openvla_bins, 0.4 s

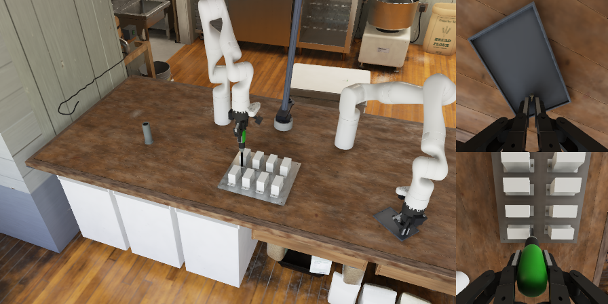R 60 -74 1689, 4 78 63, -38 59 -71, 34. L 679 294 1463, 3 78 62, 100 -6 4, 8. Camera 1190, -3 -78 -62

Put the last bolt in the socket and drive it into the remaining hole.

128 128 128 128 128 128 73 127 126 127 127 128 127 0
